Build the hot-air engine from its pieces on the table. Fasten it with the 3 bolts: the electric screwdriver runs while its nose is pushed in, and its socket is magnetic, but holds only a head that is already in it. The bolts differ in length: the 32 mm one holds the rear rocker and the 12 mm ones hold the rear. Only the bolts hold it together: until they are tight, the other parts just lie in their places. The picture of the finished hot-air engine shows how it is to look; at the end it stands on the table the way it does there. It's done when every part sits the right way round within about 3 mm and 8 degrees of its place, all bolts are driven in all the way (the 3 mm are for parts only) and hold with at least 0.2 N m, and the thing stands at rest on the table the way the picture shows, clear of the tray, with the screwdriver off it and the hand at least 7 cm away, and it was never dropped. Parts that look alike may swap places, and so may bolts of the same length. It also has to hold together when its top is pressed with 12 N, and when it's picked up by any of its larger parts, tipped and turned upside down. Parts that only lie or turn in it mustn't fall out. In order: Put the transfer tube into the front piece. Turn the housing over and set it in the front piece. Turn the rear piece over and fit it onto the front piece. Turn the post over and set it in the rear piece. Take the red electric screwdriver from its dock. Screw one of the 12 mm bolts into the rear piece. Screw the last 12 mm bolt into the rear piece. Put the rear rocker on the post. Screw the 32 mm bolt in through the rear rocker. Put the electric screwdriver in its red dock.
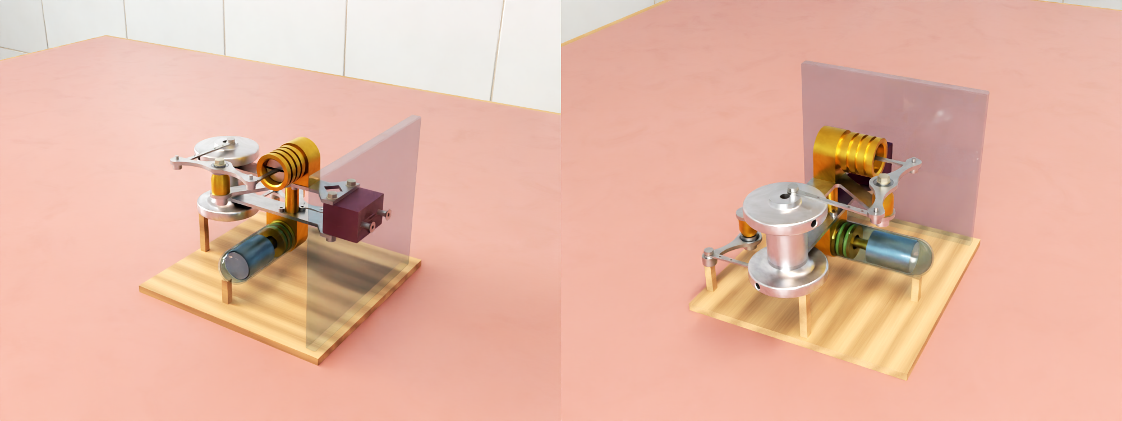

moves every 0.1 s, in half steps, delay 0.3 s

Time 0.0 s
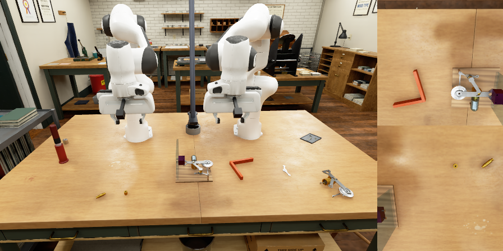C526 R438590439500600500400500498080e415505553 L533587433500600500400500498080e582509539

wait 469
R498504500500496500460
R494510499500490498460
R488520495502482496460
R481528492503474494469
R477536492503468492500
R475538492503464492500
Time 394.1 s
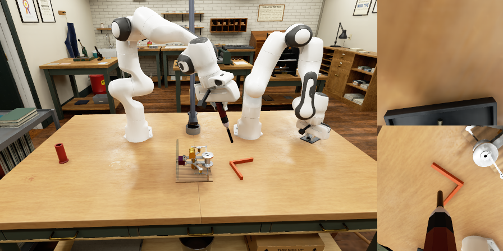C526 R529586462534594501432524569029e429509541 L681669542500600500457500590003e637519553

hold
L500500500500500500504
hold
hold
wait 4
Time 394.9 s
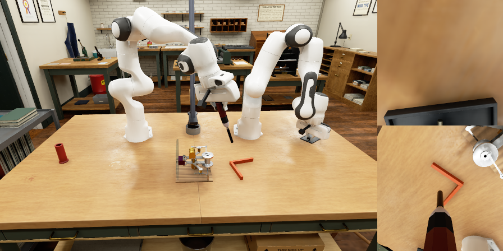C526 R529586462534594501432524569029e429509541 L681669542500600500456500590003e637519553

hold
hold
hold
Le503500516
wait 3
L500500500
hold
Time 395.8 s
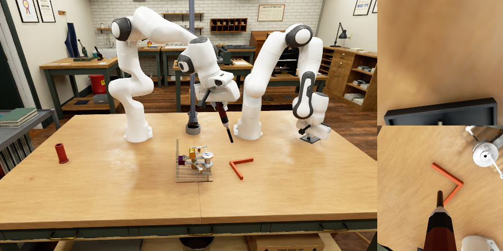C526 R529586461534594501432524569029e429509541 L681669542500600500456500590003e637519554

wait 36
L500500500500500500490
L500486500
L502466498
L516460475502492502500
L529474443507484505500
L539486416513478509500
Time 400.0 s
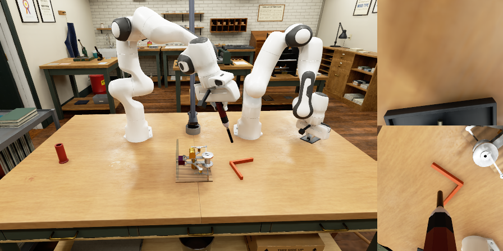C526 R529586462534594502432523569029e429509541 L682666541500600500456500590002e634517555

L544488408513474511500
L544486402513472509500
L541486400513472509500
L533486397513472509500
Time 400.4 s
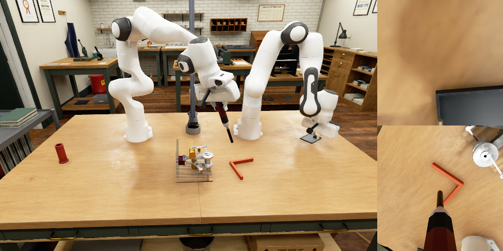C526 R529586462534594501432524569029e429509541 L688662529495600506445492583002e633517548

L525488397513472509500
L513488394515472507500
L501490396517472507500
L487488395516474505500
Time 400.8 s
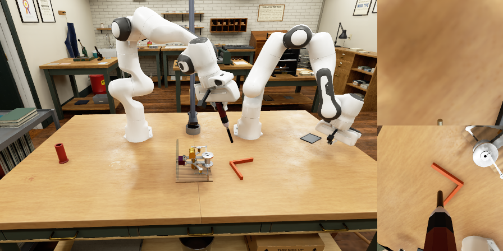C526 R529586462534594501432524569029e429509541 L695660509486598514430480568002e636522539

L475488396514474505500
L465488397514476505500
L457492401516476505500
L449492404518476504500
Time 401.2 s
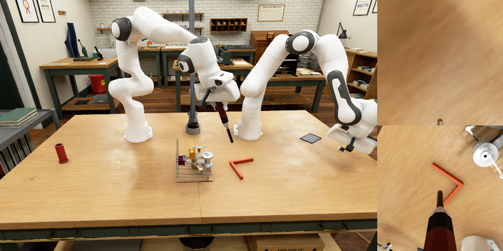C526 R529586462534594501432524569029e429509541 L694657487478595522419470550002e637527528

L442490407518476504500
L434488411518476504500
L426490416518476504500
L421492423520476502500
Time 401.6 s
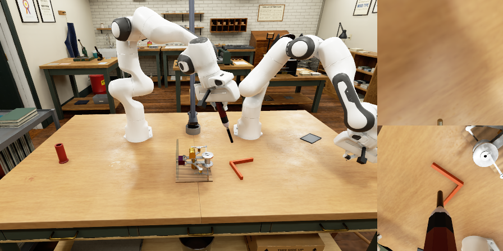C526 R529586462534594501432524569029e429509541 L683655464469590530412461527002e636533519

L417492429520476502500
L414490433520478502500
L410488440520478502500
L405488446522478502500
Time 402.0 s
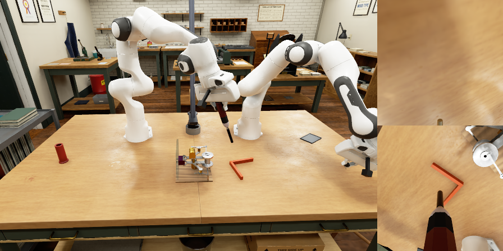C526 R529586462534594501432524569029e429509541 L669653450463586535410458507002e632538510

L404490454522478502500
L402492460522480502500
L399494467522480500500
L395492473524480500500
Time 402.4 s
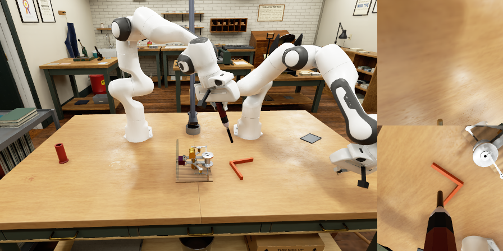C526 R529586462534594501432524569029e429509541 L650651438456580542410458485002e627542504

L394490479524480500500
L392486485524480500500
L389488494524482500500
L390490500526482498500
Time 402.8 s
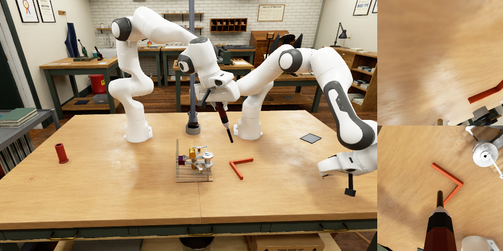C526 R529586462534594501432523569029e429509541 L629649431450572548414463465002e621544499

L390490504526482498500
L393490513526484498500
L395490521526484498500
L398488531528484498500
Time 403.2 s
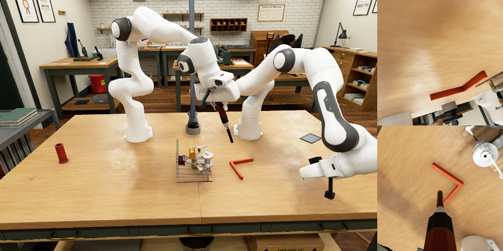C526 R529586462534594501432523569029e429509541 L603646430444563553420474446002e615543497

L403486539528484498500
L406486546528484498500
L407486556528486496500
L409486564530488495500
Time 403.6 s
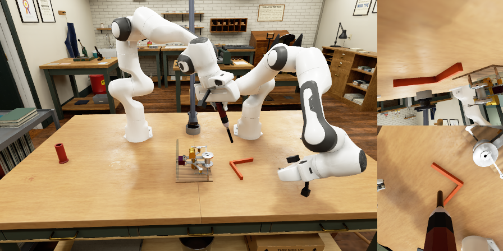C526 R529586461534594502432523569029e429509541 L582644437438553558427489433002e608539498

L414486568530488495500
L422490569528488496500e486476519
L426490567526488496500
L437488556522490496500
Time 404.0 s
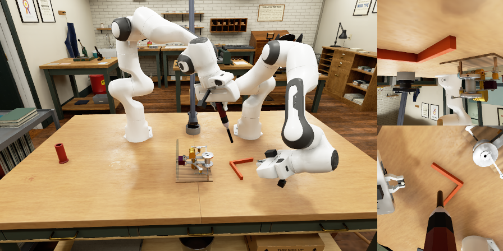C526 R529586461534594502432523569029e429509541 L565642448435544561433504426002e603534501

L446482543518492498500
L464476523510496499500
L479472510
L492478501500500500500
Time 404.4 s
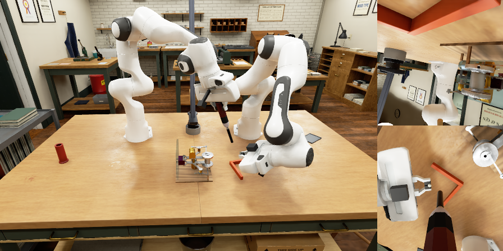C526 R529586461534594502432523569029e429509541 L550639460431536563439520423002e600529505

hold
hold
hold
hold
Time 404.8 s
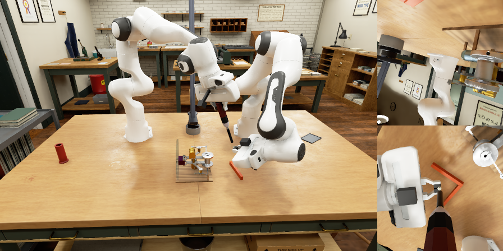C526 R529586462534594501432524569029e429509541 L546635463430534563441522423002e598527507

hold
L500500500502498500500
hold
hold
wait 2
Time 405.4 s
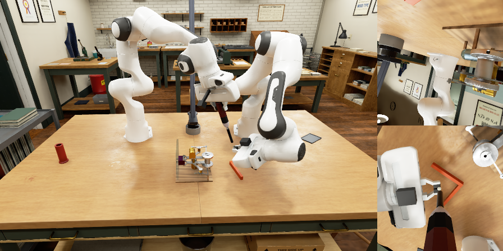C526 R529586462534594501432524569029e429509541 L546635462430534563441523422002e599527507

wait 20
L500496500
L496490500
L494484501
L492482503
L494482503
L494484503
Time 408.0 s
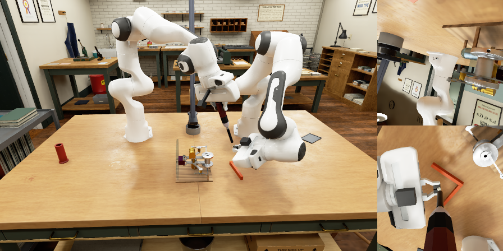C526 R529586461534594501432524569029e429509541 L546633463430533563441523422002e598526508

L496488500
L498492500
L498494500
R500500500 L498492500
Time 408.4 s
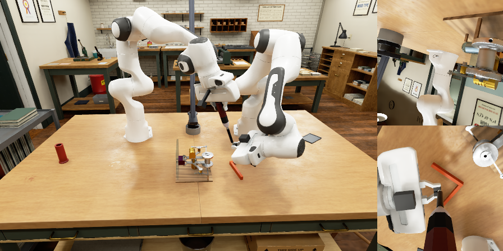C526 R529586461534594501432524569029e429509541 L545630463430534563441523422002e598524510

L498492500
L496492498
L496490500
L496490500
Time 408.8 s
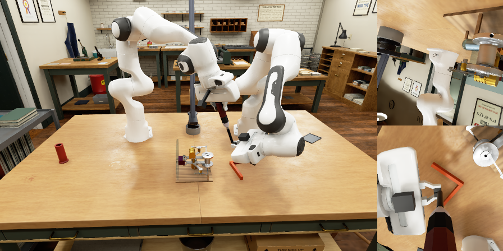C526 R529586461534594502432524569029e429509541 L545629463430534563441523422002e597524510

L496490500
hold
hold
L498500500
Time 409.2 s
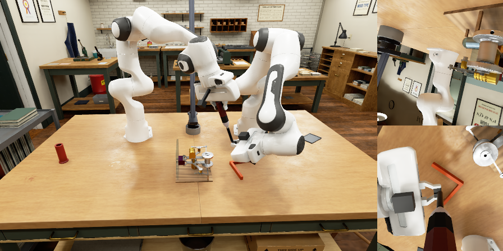C526 R529585461534594502432524569029e428509541 L544627463430534563441523422000e597523511

L500502500
L500504500
L500502500
hold
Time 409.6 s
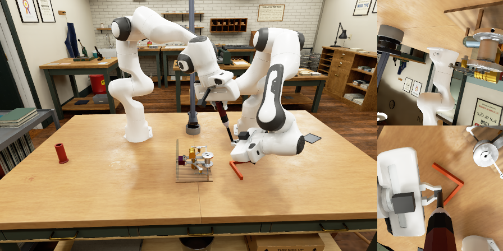C526 R529585461534594501432524569029e428509541 L544628463430533563441523423001e597523511

R502504502502500500500
hold
hold
Le490498501
L500500500498500500515
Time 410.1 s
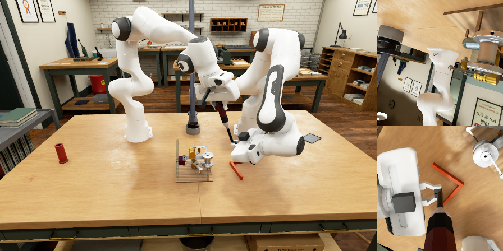C526 R529585461534594501432523569029e429509541 L544628463430533563441523422002e597524510

L500500498498500500511
L500500498500500500500
hold
hold
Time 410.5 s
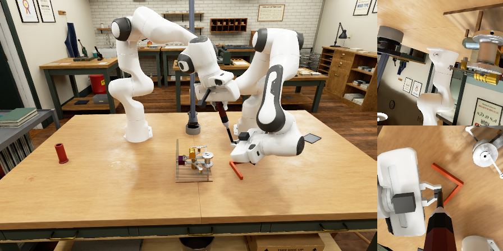C526 R529585461534594501432524569029e429509541 L544628463430534563441522422012e596523511

hold
hold
hold
hold
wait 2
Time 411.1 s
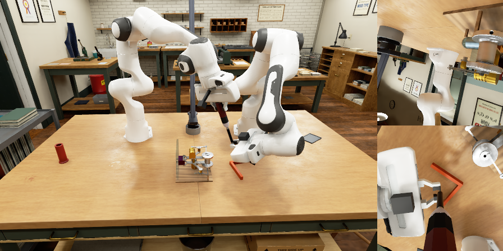C526 R529586461534594502432523569029e429509541 L544628463430533563441523422014e596523510

hold
hold
hold
hold
hold
hold
hold
hold
hold
hold
hold
hold
hold
R500498500
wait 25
R500496500 L502498500
R492486503500500500500 L511496491
R483476508500500504500 L524494478
R466474523499500514500 L534494471498500498500
R448480543498500524500 L538492473493500493500
R433484558499500530500 L542490474487500485500
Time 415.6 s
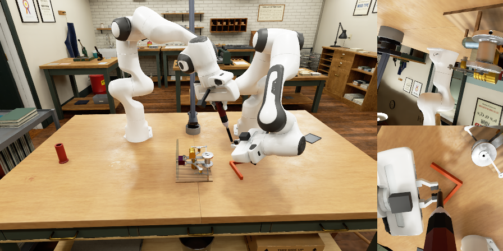C526 R528584462533594502431522569029e428508543 L546628461430534563441523422013e597524510

R427486563499500534500 L546492476480500478500
R435494556499500532500 L548492478476500474500
R448502545500500528500 L550490478475500472500
R466522529502500518500 L550486476475500470500
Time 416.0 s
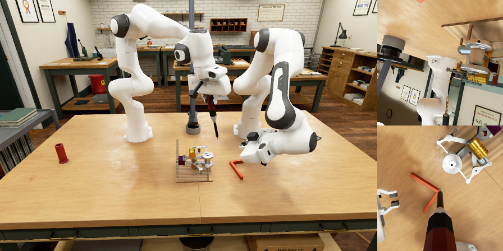C526 R513580474511599501428507569029e423506554 L556626455435548558444521420013e597522513

R485536513501500510500 L550486474473500470500
R494540505 L552486473473502470500
R498532500 L552490475473502470500
R500518500 L552488475473500468500
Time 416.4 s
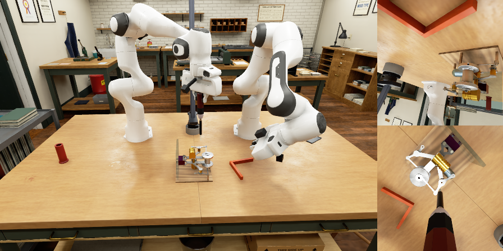C526 R507586479499600501428499569029e422506559 L567623449446570547448517416013e596516521

L552490475473500468500
L552488475473500470500
L550488476475500470500
L550486474473500470500
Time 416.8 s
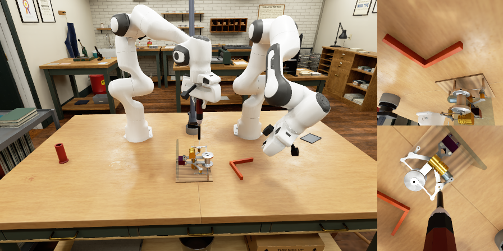C526 R507589479499600501428499569029e422506558 L577621445461585535450512414013e594512528

L548488474473500470500
L548488476475500470500
L546490476477500472500
L538490479480500478500
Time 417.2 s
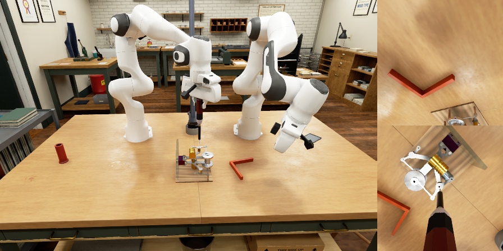C526 R507589479499600501428499569029e422506558 L588618439482597516453506412013e594510535

L531490483482502481500
L523492488489502485500
L516496495493500491500
L508500497495500494500
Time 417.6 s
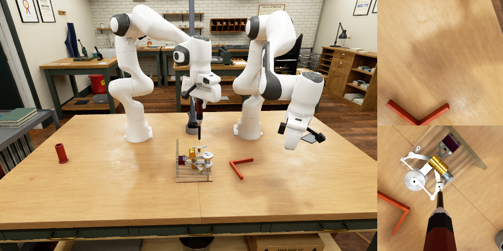C526 R507589479499600501428499569029e422506558 L596616435497600503453501412013e593509538

hold
hold
hold
hold
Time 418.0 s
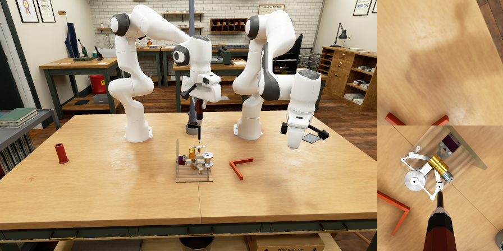C526 R507589479499600501428499569029e422506558 L597616434500600500453500412013e593508539

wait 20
R500502498
R499508494
R497510494
R498508496
hold
R500502500
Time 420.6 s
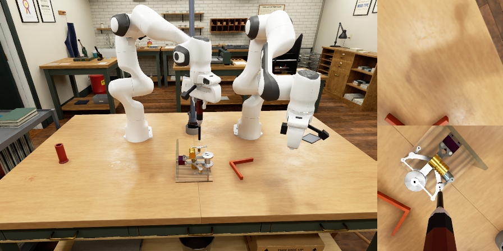C526 R507590479499600501428499569029e423506557 L597616434501600500453500412013e593508539

hold
hold
hold
hold
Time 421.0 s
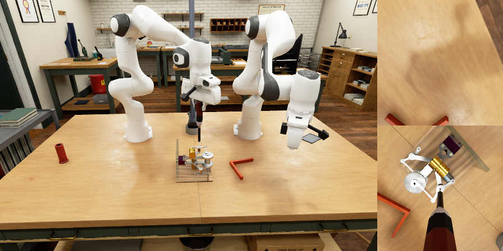C526 R507591478499600501428499569029e423506556 L597616434501600500453500412013e593508539

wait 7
R500502500
R500504500
R500508500
R500506500
hold
hold
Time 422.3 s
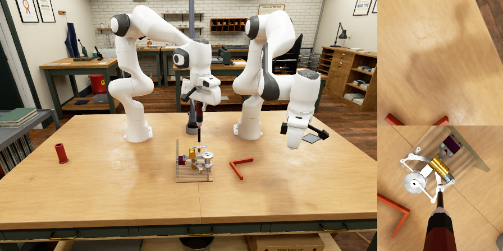C526 R507592478499600501428499569029e423506556 L597616434501600500453500412013e593508539

hold
hold
hold
hold
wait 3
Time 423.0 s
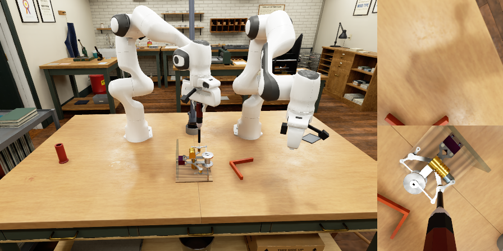C526 R507593478499600501428499569029e423506556 L597616434501600500453500412013e593508539

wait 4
R500502500
R500504500
R500506500
R500506500
R500506500
R500506500
R500506500
